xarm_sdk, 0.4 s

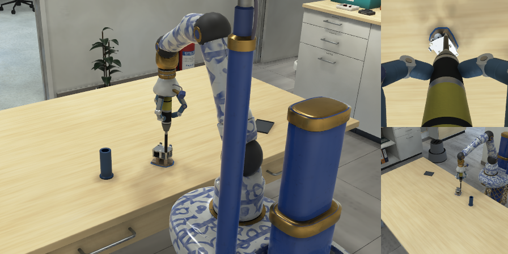R 492 -58 190, 0 0 -100, 54 84 0, 29, tips 0 -22 132, 23 12 132, -17 10 132. Base. Camera -744 821 884, 70 -56 -43, -61 -79 3
arm.set_servo_cartesian([491.7, -58.4, 190.0, -179.9, 0.1, 147.5])
arm.set_gripper_position(172)
arm.move_thumb(0.0, -21.8, 132.0)
arm.move_index(22.5, 11.9, 132.0)
arm.move_middle(-16.8, 10.5, 132.0)
base.move(0.0, 0.0, 0.0)

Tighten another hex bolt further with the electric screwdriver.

arm.set_servo_cartesian([491.3, -58.4, 190.7, -179.9, 0.1, 147.4])
arm.set_gripper_position(85)
arm.move_thumb(0.0, -7.8, 122.6)
arm.move_index(1.4, 0.8, 117.9)
arm.move_middle(4.1, -0.8, 115.0)
base.move(0.0, 0.1, 0.0)
